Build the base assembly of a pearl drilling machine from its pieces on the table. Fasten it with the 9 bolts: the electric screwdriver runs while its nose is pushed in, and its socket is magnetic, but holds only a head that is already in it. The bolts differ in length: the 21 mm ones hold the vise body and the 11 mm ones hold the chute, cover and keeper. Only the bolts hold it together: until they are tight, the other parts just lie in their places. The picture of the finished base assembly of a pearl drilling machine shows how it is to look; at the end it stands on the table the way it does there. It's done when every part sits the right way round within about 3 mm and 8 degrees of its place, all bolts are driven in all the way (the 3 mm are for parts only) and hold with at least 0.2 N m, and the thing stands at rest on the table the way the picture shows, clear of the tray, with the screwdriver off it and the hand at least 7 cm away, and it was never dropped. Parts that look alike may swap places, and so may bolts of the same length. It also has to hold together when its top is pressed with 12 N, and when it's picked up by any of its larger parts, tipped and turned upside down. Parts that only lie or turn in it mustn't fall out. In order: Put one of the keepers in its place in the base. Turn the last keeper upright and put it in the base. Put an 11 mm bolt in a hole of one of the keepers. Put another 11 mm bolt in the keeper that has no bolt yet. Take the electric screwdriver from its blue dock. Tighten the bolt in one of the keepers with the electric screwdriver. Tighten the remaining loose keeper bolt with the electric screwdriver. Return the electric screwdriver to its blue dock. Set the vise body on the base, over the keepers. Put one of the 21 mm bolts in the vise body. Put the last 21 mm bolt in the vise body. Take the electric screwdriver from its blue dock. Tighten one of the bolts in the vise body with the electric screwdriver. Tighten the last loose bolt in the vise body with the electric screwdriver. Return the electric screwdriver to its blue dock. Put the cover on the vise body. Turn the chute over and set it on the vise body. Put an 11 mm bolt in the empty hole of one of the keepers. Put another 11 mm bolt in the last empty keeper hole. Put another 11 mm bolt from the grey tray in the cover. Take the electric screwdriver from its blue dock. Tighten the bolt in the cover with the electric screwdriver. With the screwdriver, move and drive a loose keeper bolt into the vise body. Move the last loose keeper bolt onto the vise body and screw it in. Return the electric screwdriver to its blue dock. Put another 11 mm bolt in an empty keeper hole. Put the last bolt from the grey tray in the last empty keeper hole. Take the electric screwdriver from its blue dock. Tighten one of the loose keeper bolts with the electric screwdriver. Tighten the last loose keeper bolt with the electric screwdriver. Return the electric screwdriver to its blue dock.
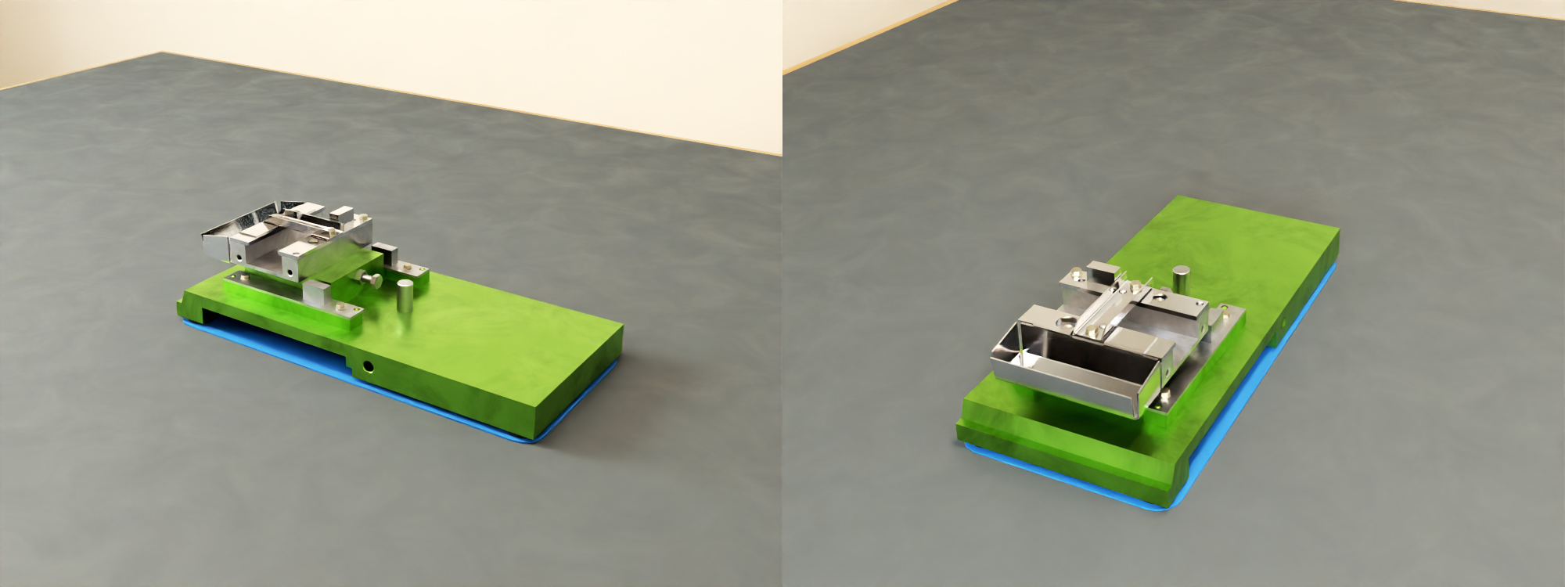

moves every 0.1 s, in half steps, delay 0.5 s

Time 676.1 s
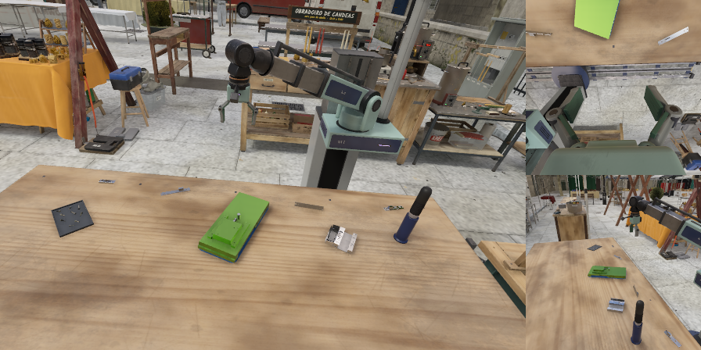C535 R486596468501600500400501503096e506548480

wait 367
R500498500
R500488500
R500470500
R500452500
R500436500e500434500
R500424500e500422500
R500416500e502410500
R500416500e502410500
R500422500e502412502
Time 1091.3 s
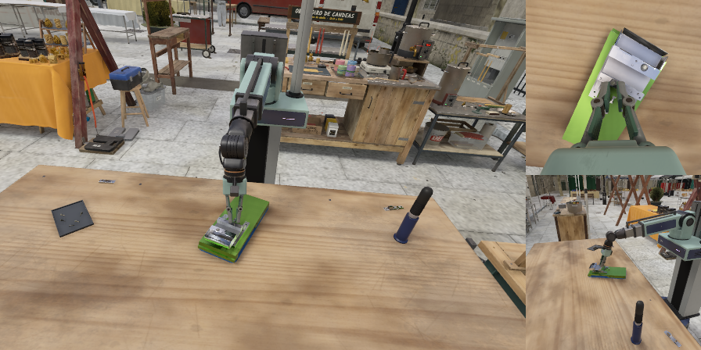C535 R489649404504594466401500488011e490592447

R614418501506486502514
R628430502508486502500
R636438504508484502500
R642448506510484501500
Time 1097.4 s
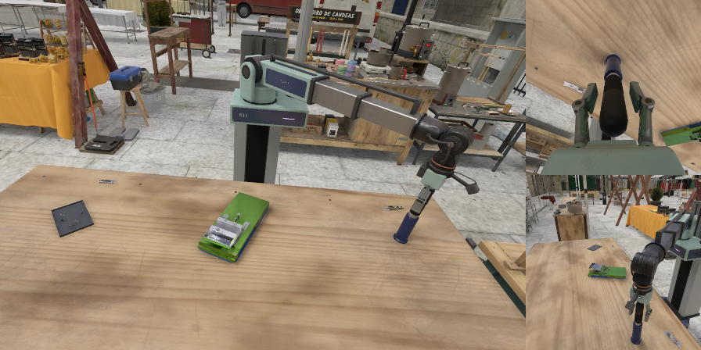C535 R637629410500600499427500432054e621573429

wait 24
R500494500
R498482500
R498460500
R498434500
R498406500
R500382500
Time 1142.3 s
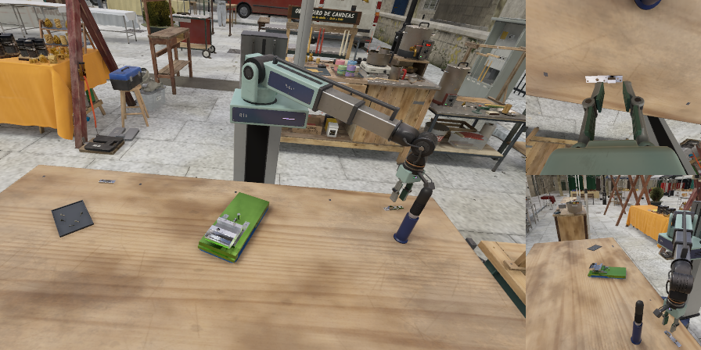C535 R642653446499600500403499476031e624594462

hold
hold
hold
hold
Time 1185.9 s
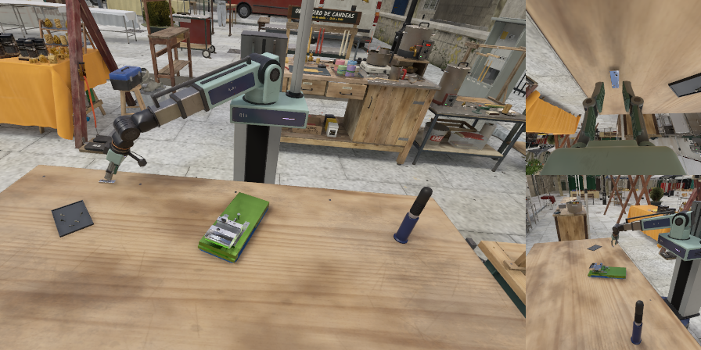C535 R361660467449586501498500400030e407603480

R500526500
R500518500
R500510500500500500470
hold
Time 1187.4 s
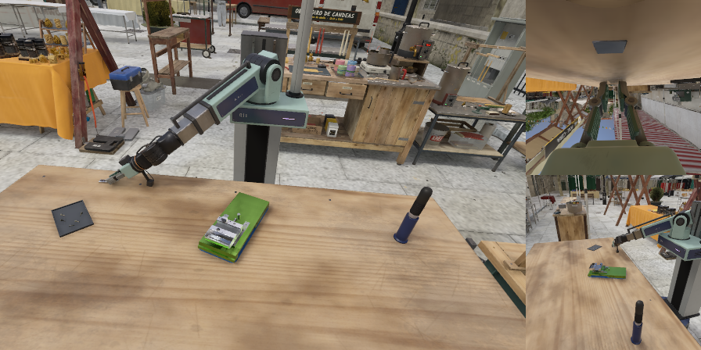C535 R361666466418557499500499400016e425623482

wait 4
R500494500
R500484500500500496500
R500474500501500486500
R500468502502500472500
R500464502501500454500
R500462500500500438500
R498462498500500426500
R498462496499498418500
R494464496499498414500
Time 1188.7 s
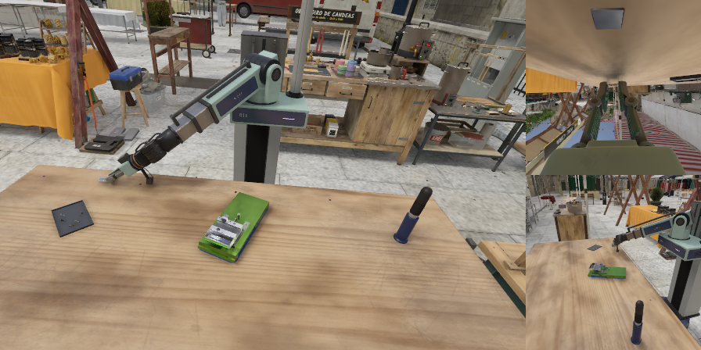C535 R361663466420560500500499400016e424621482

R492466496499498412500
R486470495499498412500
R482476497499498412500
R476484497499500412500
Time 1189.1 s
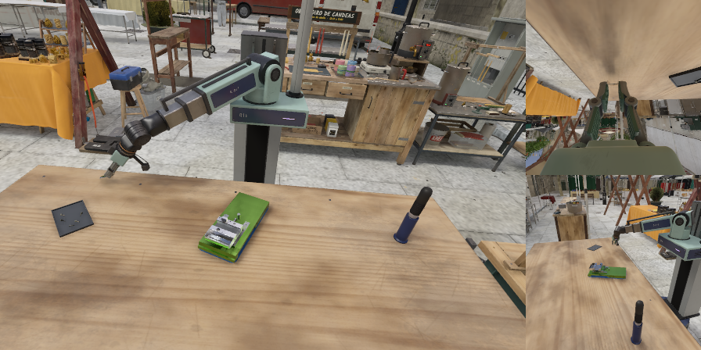C535 R361657467443582501499500400016e414607481

R470494498501500414500
R468504498501500420500
R470512500502500428500
R476520501502500438500
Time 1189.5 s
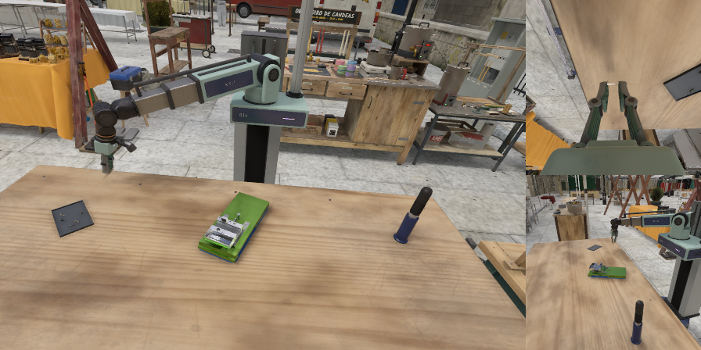C535 R359652466487599500500500400016e392594480

R482526499501500450500
R488530499500500466500
R492530500
R496524500500500492500
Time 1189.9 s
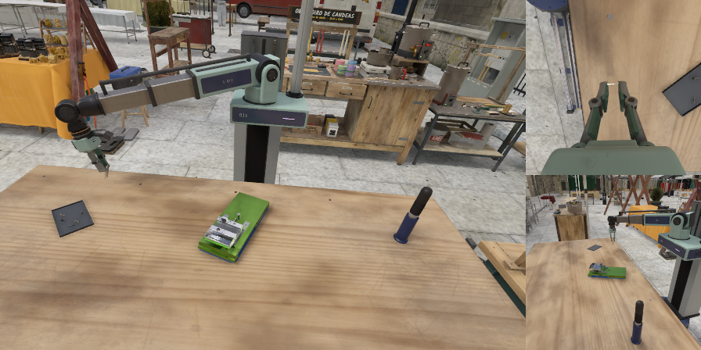C535 R355651466531595499500499400016e363593478

hold
hold
hold
hold
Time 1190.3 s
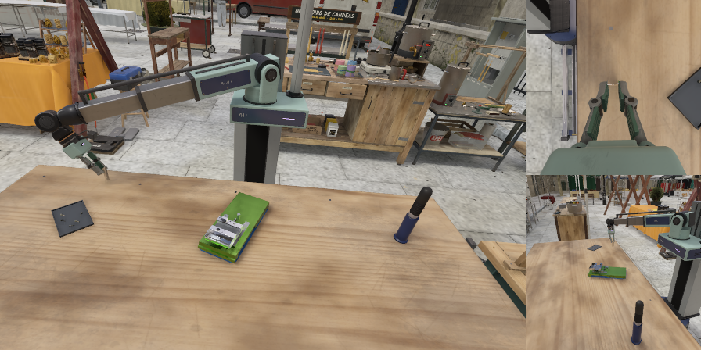C535 R352656465556583499500499400016e343604476

hold
hold
hold
hold
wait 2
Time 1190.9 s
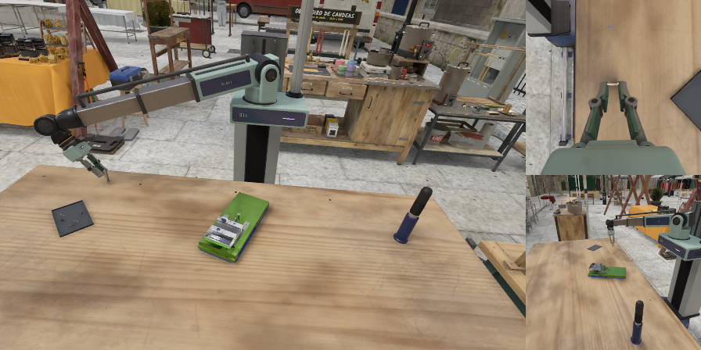C535 R352657465557582499500499400016e342606476

hold
hold
R500502500
R498500500500500502518
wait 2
R500500500
hold
R502502500502500508500
R504502502501500518500
R508502502500500532500
R510502503499500544500
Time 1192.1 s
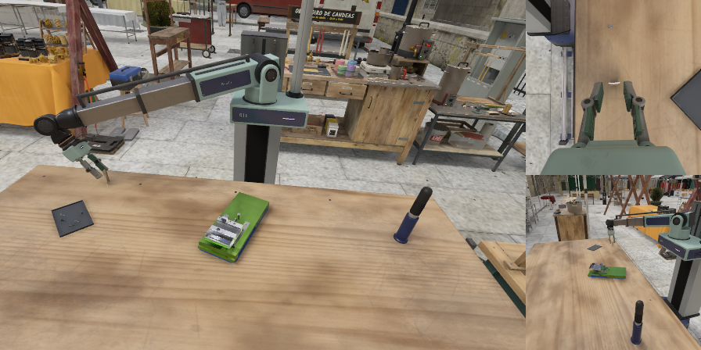C535 R351657465557582499500499400035e342606476

R512502501499500558500
R512502501500500570500
R514502501499500578500
R514502499499500584500
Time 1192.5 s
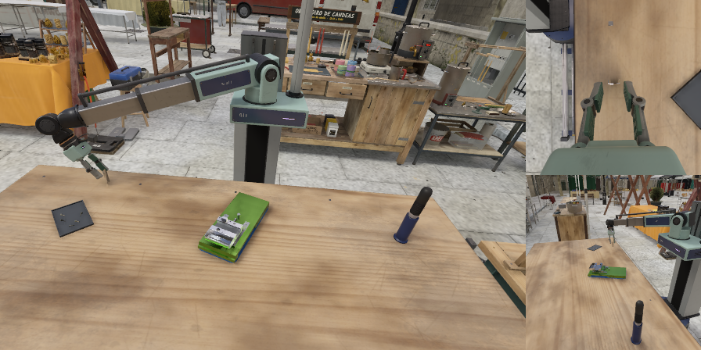C535 R352657466552585500500500400034e344605476

R514504499499500584500
R514506499499500586500
R514508501499500586500
R514510501499500586500
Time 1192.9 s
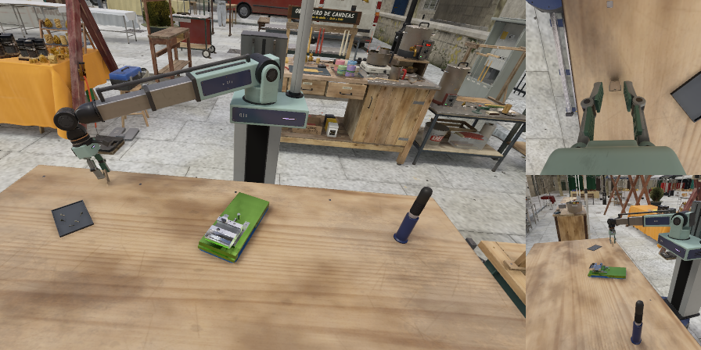C535 R354658466524597500500500400034e359600477

R514508499499498584500
R514508497499498582500
R512508497498498574500
R510508497498498566500
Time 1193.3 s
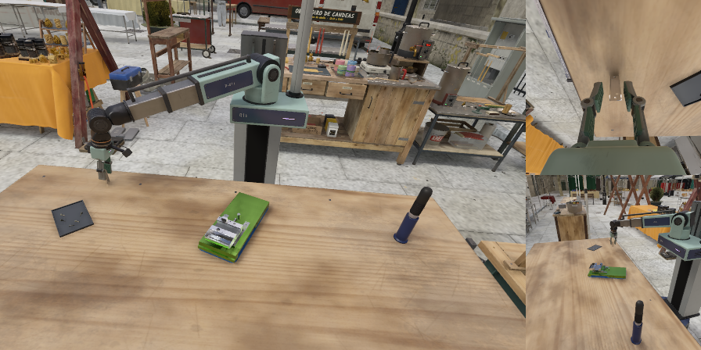C535 R356659466479598500499500400034e386599479

R508508496499498556500
R508508496499498546500
R506508496500498536500
R504506496498500528500
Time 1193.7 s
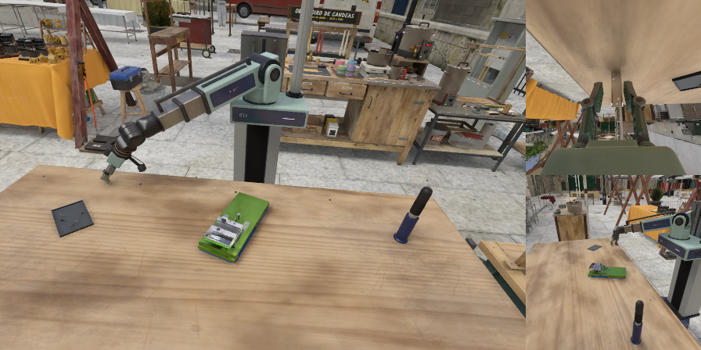C535 R358661466438578501499500400034e410608481

hold
R502502498500500508466
R500500500
hold
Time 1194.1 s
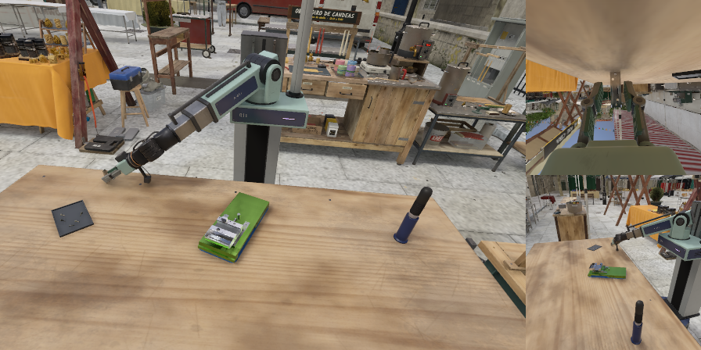C535 R360662466417556500500500400034e423620481

hold
hold
hold
hold
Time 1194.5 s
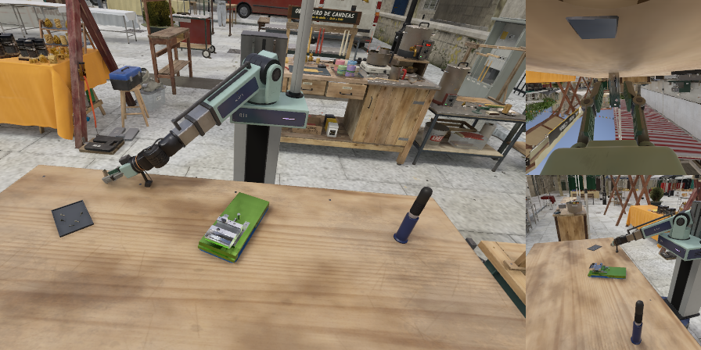C535 R360663466412548499500499400034e426625481

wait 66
R500496500
R500486500
R504474498
R517458491500496496500
R533444482501492490500
R562438468501486482500
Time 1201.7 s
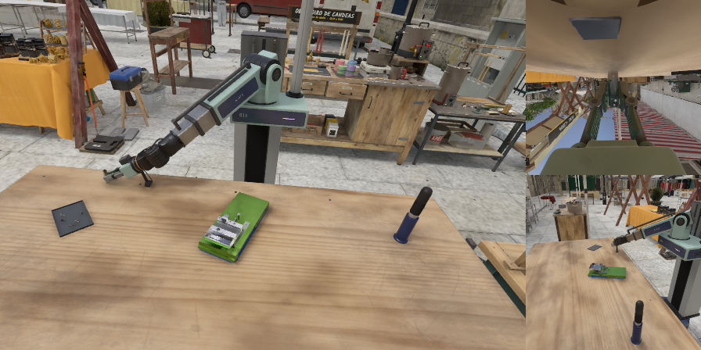C535 R360663466412548499500500400017e426625481

R587440455502480474500
R606450440502474468500
R614458433504472462500
R619466427506468458500
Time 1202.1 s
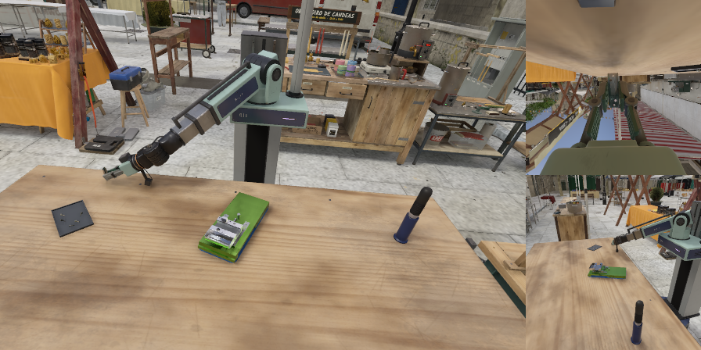C535 R361660465412548499501500400017e427622481

R623470425509466454500
R627474425513462453500
R629476423515460451500
R633478426519458449500
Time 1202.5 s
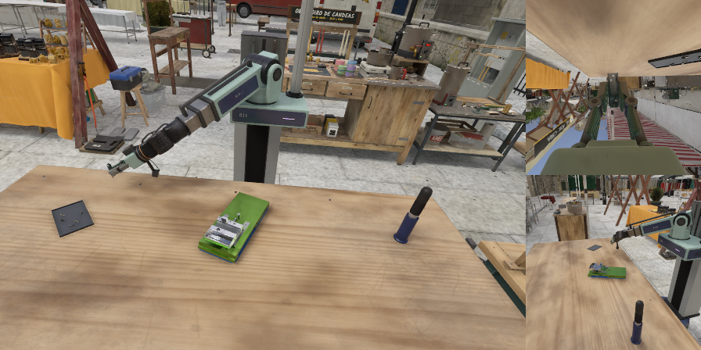C535 R372650459419558492509500400017e434609480

R635480426521458449500
R634484428525458449500
R632486428527458450500
R631488428531458450500
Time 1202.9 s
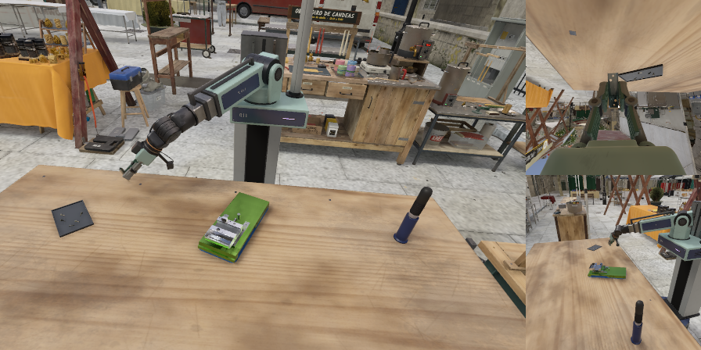C535 R393644446440578482529500404017e443594475

R631490428533458452500
R631492428537458454500
R632496432539460458500
R630496432540460462500
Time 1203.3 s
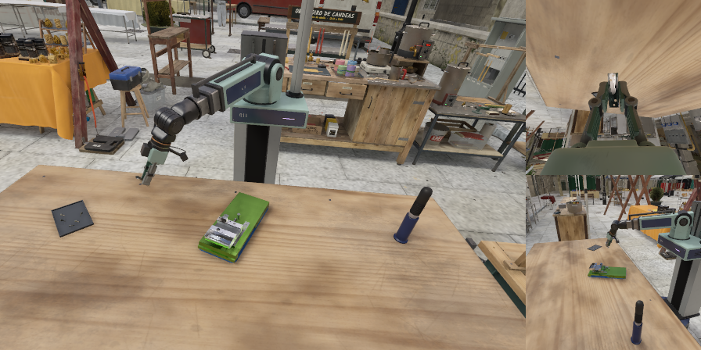C535 R414641435467593482549501413017e447585464

R630496432540462464500
R628498429540464468500
R626502429540466472500
R622504431537470476500
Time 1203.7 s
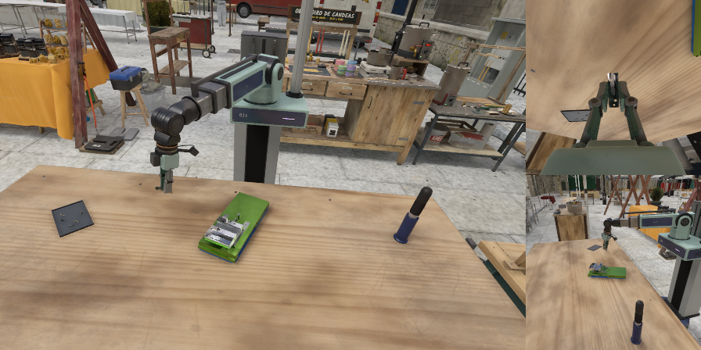C535 R432639425491599492566500425017e449581451

R616506433535472480500
R606510440529476484500
R593514447525480487500
R576524460519486491500
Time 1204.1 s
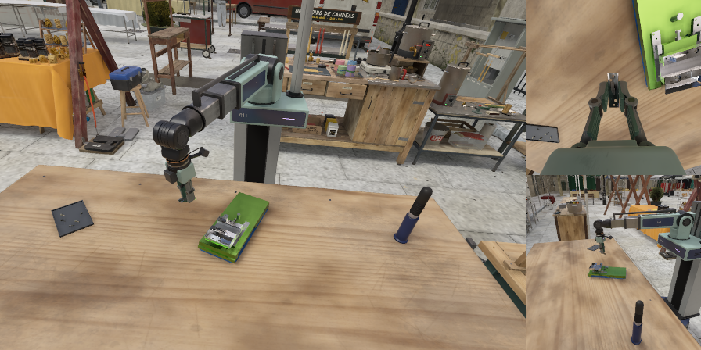C535 R455639412512598516582500443017e459582424

R558530469512490493500
R535532482508494496500
R515526491
R504518498
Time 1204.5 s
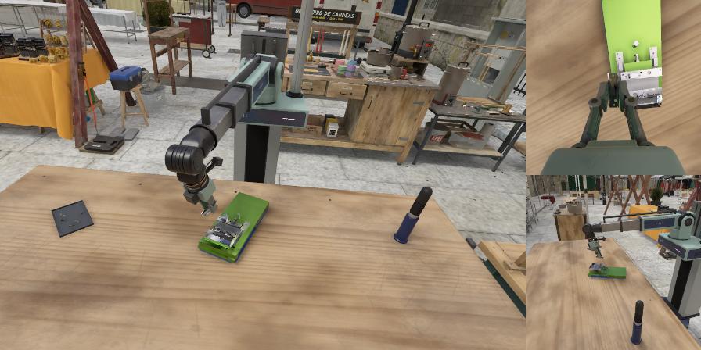C535 R471640403518592534589500455017e468585408

hold
hold
hold
hold
